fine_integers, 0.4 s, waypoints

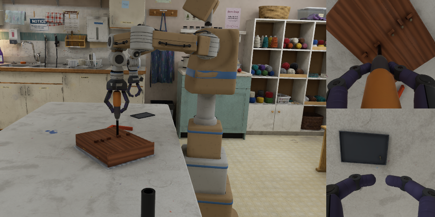R 474 -342 135, -5 4 -100, 60 80 0, 14, tips 0 -16 130, 0 15 131. L 419 283 193, 1 -2 -100, 99 17 1, 23, tips 0 18 145, 0 -21 145. Base. Camera 61 1543 506, 11 -97 -23, -99 -12 3
47403,-34163,13490,-9796,-29163,-322,1393,0,-1553,13030,0,1500,13066,41875,28319,19257,20106,23838,-129,2280,0,1850,14500,0,-2090,14484,0,0,0

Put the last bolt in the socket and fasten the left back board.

47233,-34016,8285,-9796,-29119,-377,1355,0,-1566,13033,0,1507,13058,41860,28464,20144,20138,23878,-170,850,0,-890,13147,0,1835,12382,10,-28,-6
